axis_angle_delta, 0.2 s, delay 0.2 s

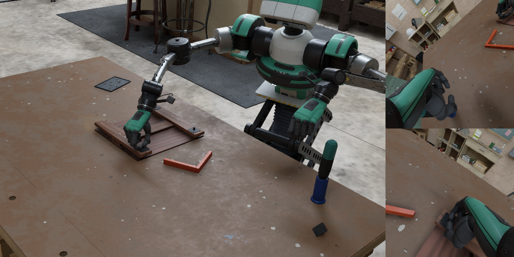R 745 -240 788, 5 20 -98, 100 -9 3, 0, tips 17 36 106, 19 55 108, 6 44 66, -10 42 59, -21 41 53. L 572 261 934, 1 0 -100, -97 26 -1, 9, tips 18 -30 107, 18 -64 107, 6 -44 74, -10 -40 66, -22 -39 59. Base. Camera 1988 741 1714, -75 -47 -47, -55 83 5

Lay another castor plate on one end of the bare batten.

right position: 0.0 0.0 0.1; gripper: 0.6; thumb: 0.0 -0.5 0.1; index: -0.1 0.5 0.0; middle: 0.0 0.0 0.0; ring: 0.0 0.0 0.0; little: 0.0 0.0 0.0
left position: 0.0 0.0 0.0; rotation: -0.74 0.47 -0.48 0.1; gripper: 0.9; thumb: 0.0 0.0 0.0; index: 0.0 0.0 0.0; middle: 0.0 0.0 0.0; ring: 0.0 0.0 0.0; little: 0.0 0.0 -0.1
base: 0.0 0.0 0.0
